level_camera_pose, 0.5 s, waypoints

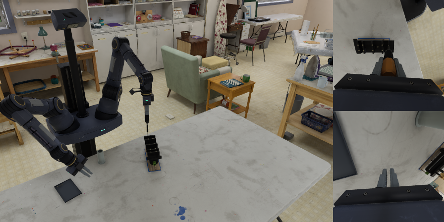R -429 1009 1040, 55 82 12, 52 -45 73, 8. L -116 777 1354, 0 100 0, -10 0 99, 28. Base. Camera 1081, 1 50 87, 100 -1 0
R393752510555582512552455573008 L471694589500600500490500599028 B500500500

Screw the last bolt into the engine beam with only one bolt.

R375756508530595507502492600009 L471694589500600500490500599000
